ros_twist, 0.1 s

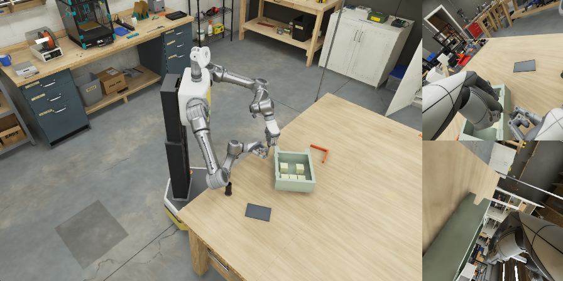R 523 -202 159, 84 -48 -26, 50 86 5, 0, tips 19 45 122, 20 56 123, 7 48 69, -11 46 61. L 522 -202 281, -2 7 -100, -50 86 8, 21, tips 16 -31 133, 27 -67 134, 8 -70 134, -11 -46 60. Base. Camera 288 -1589 1554, -7 73 -68, 100 8 -1

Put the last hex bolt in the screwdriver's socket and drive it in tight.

right_twist: {linear: {x: -0.005, y: 0.001, z: 0.001}, angular: {x: 0.00, y: 0.00, z: 0.00}}
right_gripper: {position: 0.000}
right_thumb: {thumb_x: 0.000, thumb_y: 0.000, thumb_z: 0.000}
right_index: {index_x: 0.000, index_y: 0.000, index_z: 0.000}
right_middle: {middle_x: 0.000, middle_y: 0.000, middle_z: 0.000}
right_ring: {ring_x: 0.000, ring_y: 0.000, ring_z: 0.000}
left_twist: {linear: {x: 0.000, y: 0.000, z: 0.000}, angular: {x: 0.00, y: 0.00, z: 0.00}}
left_gripper: {position: 0.006}
left_thumb: {thumb_x: 0.000, thumb_y: 0.000, thumb_z: 0.000}
left_index: {index_x: 0.000, index_y: 0.000, index_z: 0.000}
left_middle: {middle_x: 0.000, middle_y: 0.000, middle_z: 0.000}
left_ring: {ring_x: 0.000, ring_y: 0.000, ring_z: 0.000}
cmd_vel: {linear: {x: 0.000, y: 0.000}, angular: {z: 0.00}}
